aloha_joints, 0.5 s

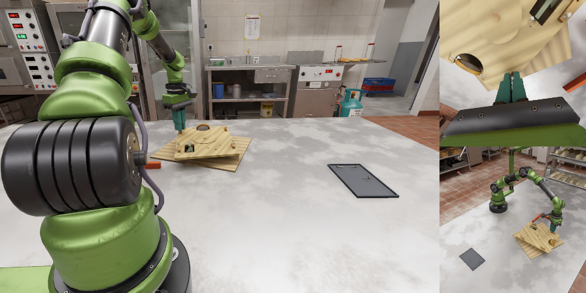R joints -10 50 -18 68 -6 75 -83, 540 4 64, 0 0 -100, -81 59 0, 7. Camera -174 -122 314, 90 -2 -43, -3 -100 -1
[-0.181, 0.873, -0.310, 1.195, -0.102, 1.313, -1.454, 0.08]

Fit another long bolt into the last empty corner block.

[-0.162, 0.867, -0.269, 1.197, -0.138, 1.300, -1.594, 0.13]
